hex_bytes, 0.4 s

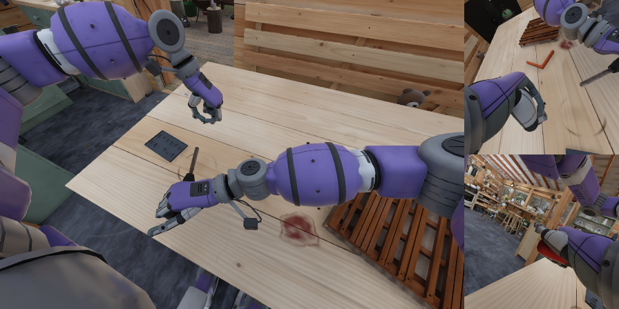R -144 396 92, -56 81 -19, -82 -57 -3, 0, tips 66 95 79, 22 49 86, 5 44 80, -12 41 73. L -83 330 351, -24 97 -6, -97 -23 12, 0, tips 18 -41 105, 19 -54 107, 6 -45 62, -10 -43 55. Base. Head 25 55. Camera 490, 0 82 57, 100 0 0

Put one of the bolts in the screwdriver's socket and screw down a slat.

800800800800800800FFF800800800800800800800800800800800800800800800800800800FFF8008008008058077EC800800800800800800800800800800800
